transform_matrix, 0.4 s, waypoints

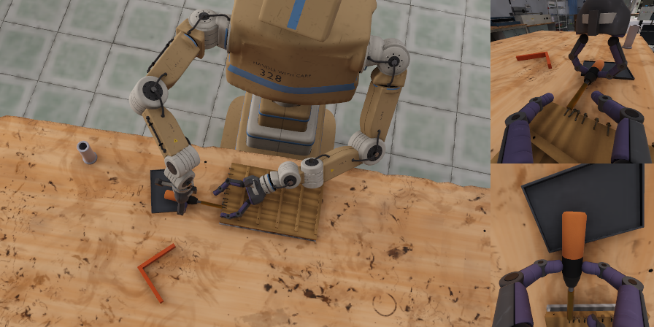R 472 -271 17, 0 1 -100, -100 8 0, 24, tips 0 -21 129, 0 20 128. L 476 -158 48, 42 -84 -36, -89 -45 0, 60, tips 0 39 146, 0 -38 147. Base. Camera 995 -35 1742, -37 -4 -93, -16 99 2
right matrix: -0.075 -0.997 -0.003 0.472 -0.997 0.075 0.013 -0.271 -0.013 0.004 -1.000 0.017; gripper: 0.024; thumb: 0.000 -0.021 0.129; index: 0.000 0.020 0.128
left matrix: 0.161 -0.894 0.419 0.476 -0.317 -0.449 -0.835 -0.158 0.935 0.001 -0.356 0.048; gripper: 0.060; thumb: 0.000 0.039 0.146; index: 0.000 -0.038 0.147
base: 0.000 0.000 0.000

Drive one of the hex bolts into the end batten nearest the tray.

right matrix: -0.075 -0.997 -0.004 0.476 -0.997 0.075 0.013 -0.271 -0.013 0.005 -1.000 0.017; gripper: 0.009; thumb: 0.000 -0.007 0.122; index: 0.000 0.001 0.119
left matrix: 0.161 -0.893 0.419 0.476 -0.317 -0.449 -0.835 -0.158 0.935 0.001 -0.355 0.048; gripper: 0.059
